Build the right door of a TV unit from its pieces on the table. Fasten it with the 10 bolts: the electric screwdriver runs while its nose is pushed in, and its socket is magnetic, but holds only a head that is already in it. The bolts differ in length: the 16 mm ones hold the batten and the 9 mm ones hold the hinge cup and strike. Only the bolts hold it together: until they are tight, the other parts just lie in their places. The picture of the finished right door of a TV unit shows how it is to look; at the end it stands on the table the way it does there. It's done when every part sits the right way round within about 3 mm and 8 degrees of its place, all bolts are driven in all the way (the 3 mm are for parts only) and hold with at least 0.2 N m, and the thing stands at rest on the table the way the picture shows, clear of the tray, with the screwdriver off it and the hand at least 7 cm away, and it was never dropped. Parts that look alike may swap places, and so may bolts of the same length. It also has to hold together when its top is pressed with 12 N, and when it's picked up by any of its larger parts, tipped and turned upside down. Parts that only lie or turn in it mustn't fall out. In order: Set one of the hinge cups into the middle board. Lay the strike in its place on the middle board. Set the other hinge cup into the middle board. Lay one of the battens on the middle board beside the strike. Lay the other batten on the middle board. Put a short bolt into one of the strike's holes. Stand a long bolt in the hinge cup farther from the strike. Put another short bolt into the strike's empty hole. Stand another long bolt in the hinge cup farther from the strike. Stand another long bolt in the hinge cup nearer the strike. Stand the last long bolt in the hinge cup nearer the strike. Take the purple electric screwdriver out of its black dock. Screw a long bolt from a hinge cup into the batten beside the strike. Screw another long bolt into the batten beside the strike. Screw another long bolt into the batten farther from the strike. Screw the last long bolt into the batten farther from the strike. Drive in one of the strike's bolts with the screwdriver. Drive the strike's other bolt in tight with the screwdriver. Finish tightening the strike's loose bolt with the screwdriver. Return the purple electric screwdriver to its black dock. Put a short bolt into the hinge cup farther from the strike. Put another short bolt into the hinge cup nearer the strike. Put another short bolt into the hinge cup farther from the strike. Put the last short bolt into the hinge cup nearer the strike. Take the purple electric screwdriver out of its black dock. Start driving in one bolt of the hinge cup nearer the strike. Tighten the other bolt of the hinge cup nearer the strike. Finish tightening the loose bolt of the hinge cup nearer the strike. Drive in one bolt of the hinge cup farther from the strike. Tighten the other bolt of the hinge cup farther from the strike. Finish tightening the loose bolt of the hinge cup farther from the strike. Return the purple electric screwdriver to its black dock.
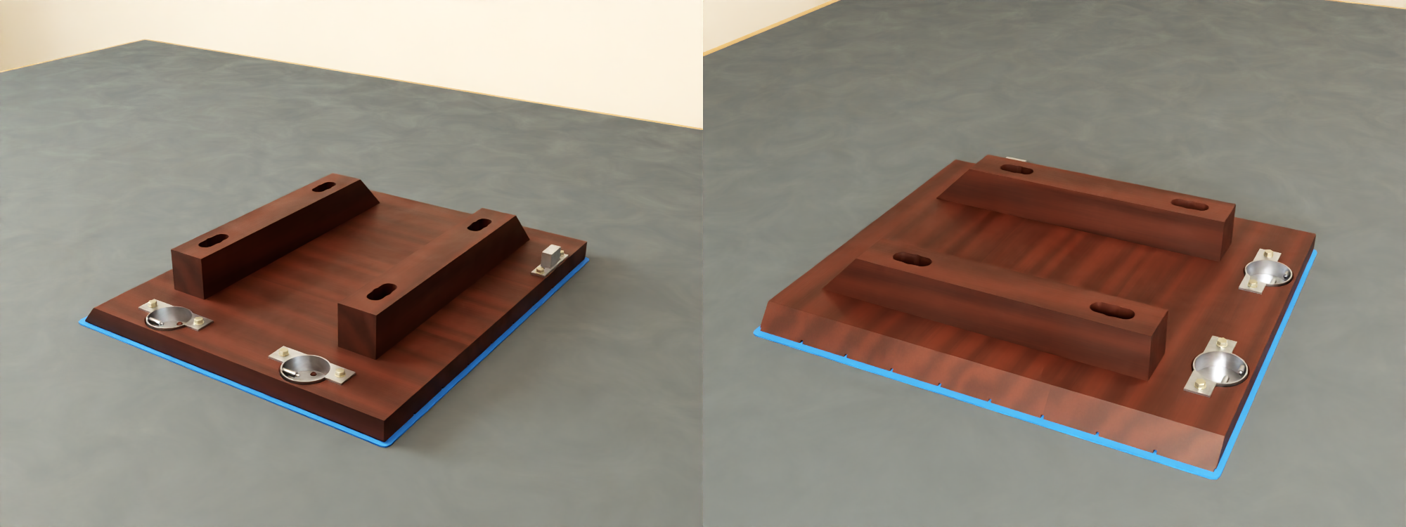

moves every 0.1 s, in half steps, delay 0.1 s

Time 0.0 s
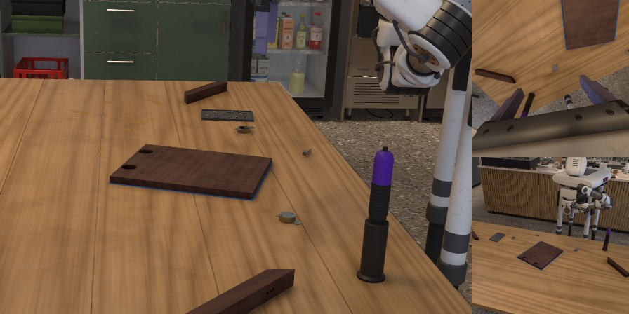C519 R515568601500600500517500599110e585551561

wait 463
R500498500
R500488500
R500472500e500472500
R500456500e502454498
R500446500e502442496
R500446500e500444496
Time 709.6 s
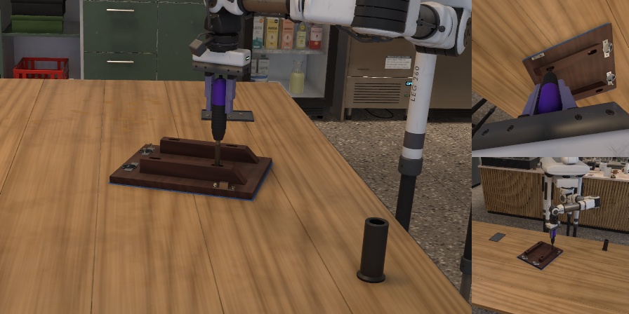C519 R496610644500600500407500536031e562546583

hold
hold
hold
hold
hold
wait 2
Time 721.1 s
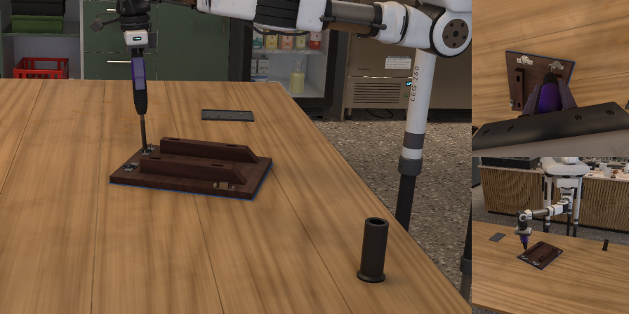C519 R450608682509600497478505597031e522554638

R500502498494428502500
R502502498492422502500
R502502500492418500500
R502502500492418500500
R506502498496438504500
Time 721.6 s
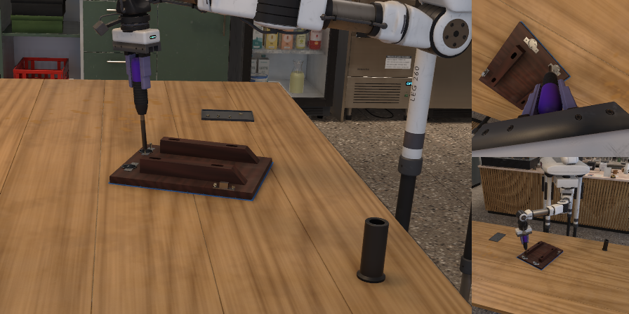C519 R450608682509600498421509561031e522553637

R512502496500460510500
R516502492502472512500
R516502492502474510500
R512502496500458506500
R506502498500438502500
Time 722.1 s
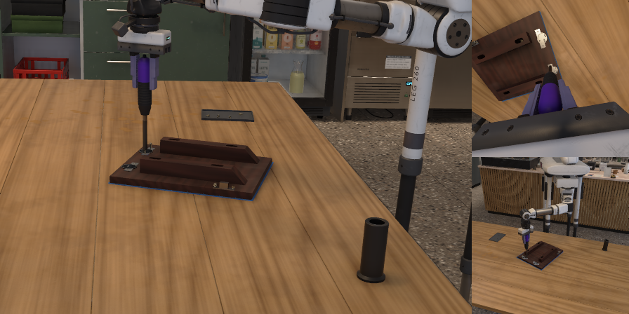C519 R453608681501600501404500529031e525551628

R502502500500426498500
R502502500500426498500
R502502502498452498500
R502502500500480498500
R500502500500496498500
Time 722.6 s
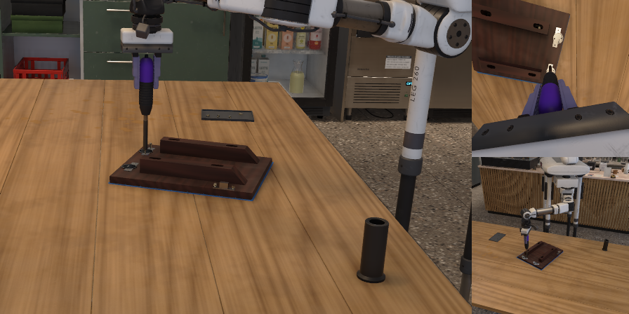C519 R454608681500600500403500476031e526550627

hold
hold
hold
hold
hold
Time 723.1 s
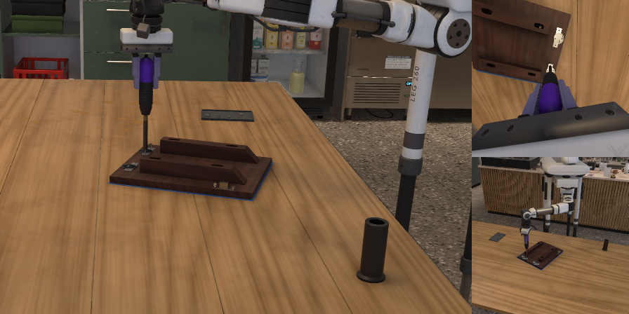C519 R454608681500600501403500475031e526550627

hold
hold
hold
hold
hold
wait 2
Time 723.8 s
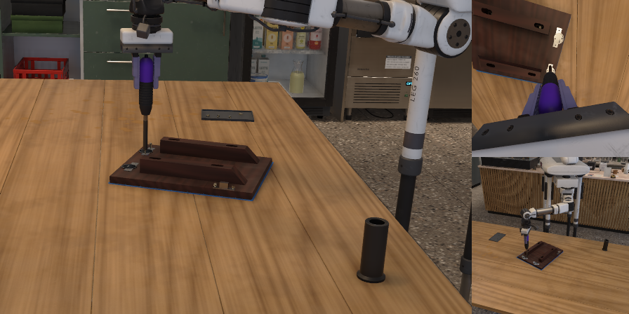C519 R454608681500600501403500475031e526550627

R500502500500488498500
R500500500500474498500
R502500500500464498500
R502500502500462500500
R502500502500462500500
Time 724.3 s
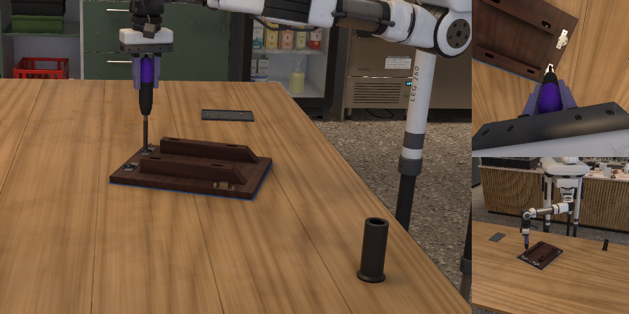C519 R454608681500600501410500457031e526549627

R500500500500462498500
R500500500500462498500
R500500500500462498500
R502500502500466500500
R502498500500470500500
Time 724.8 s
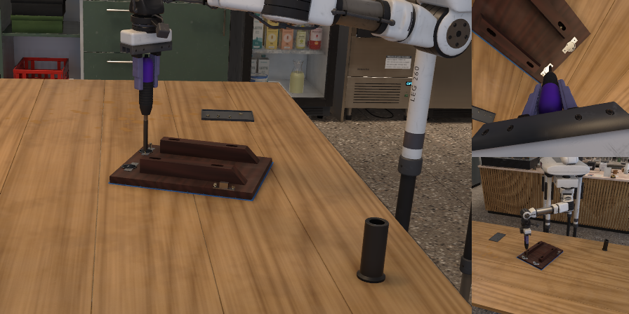C519 R454608681500600500430501429031e526549627

R502498500500478500500
R500496500502484498500
R500494500
R500490500500498500500
R502480500500502500500
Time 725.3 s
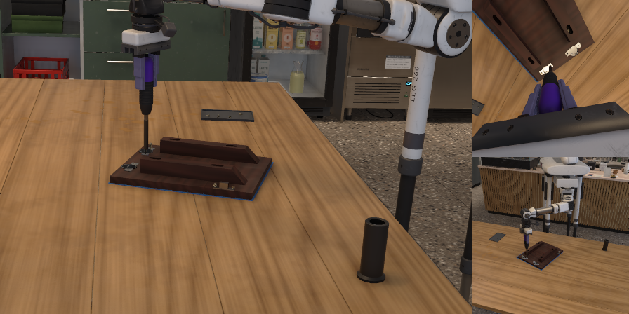C519 R454608681501600501441501419031e526548627

R504468500500504500500
R508458502500516500500
R512454506500528500500
R514452506500536500500
R514452504500538500500
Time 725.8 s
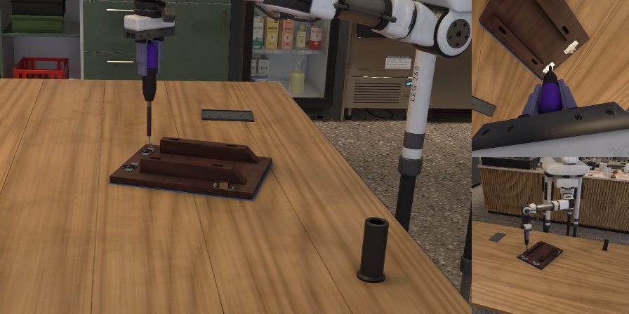C519 R456599682501600501430501428031e527544627

R514452504500538500500
R514454504500538500500
R516460504500540500500
R516466506500540500500
R516478506500538500500
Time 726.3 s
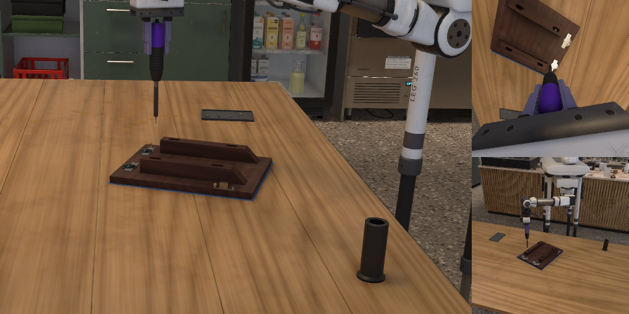C519 R460588683500600500410501457031e529539626

R516486506500538500500
R516494506500538500500
R518500506500538500500
R518508508500538500500
R518514508500538500500
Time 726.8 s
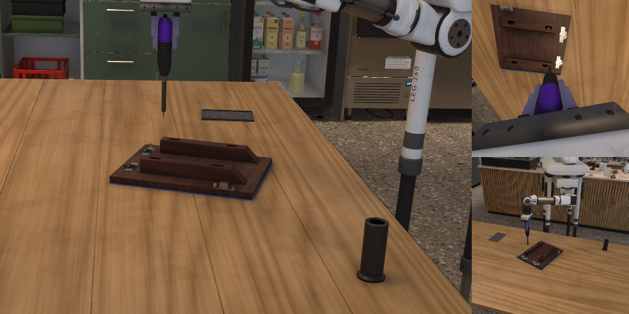C519 R464586684500600500400500490031e530539624

R516522506500538500500
R516526504500538498500
R514528504500538498500
R514530506500538500500
R512530506500528500500
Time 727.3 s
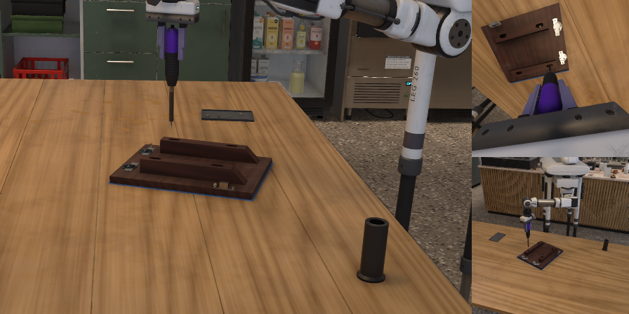C519 R468593685501600500403501525031e530542621

R508526504500516500500
R504516502
R502506500500502500500
hold
hold
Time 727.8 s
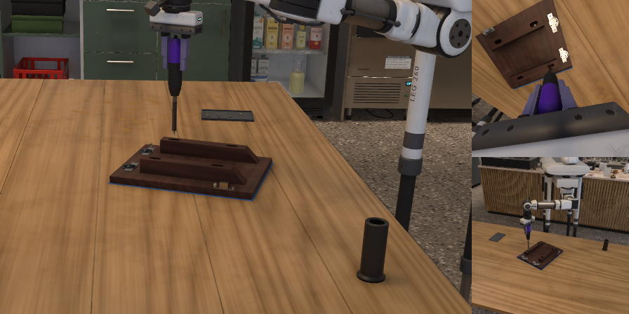C519 R470598686501600500407501536031e530545620

hold
hold
hold
hold
hold
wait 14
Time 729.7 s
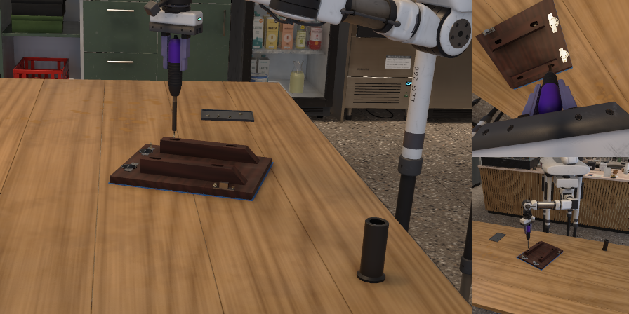C519 R470598686501600500407501535031e530545620

hold
hold
hold
hold
hold
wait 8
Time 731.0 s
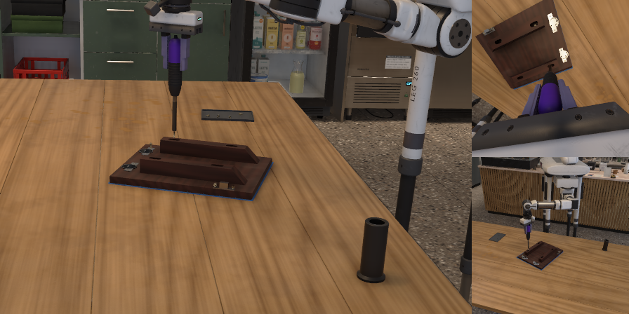C519 R470598686501600500407501535031e530545620

hold
hold
hold
hold
hold
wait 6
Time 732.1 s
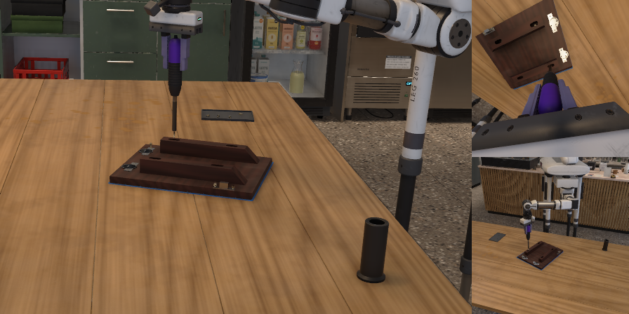C519 R470598686501600500407501535031e530545620

hold
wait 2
R500500502
R500502506
R502504508
R502508504
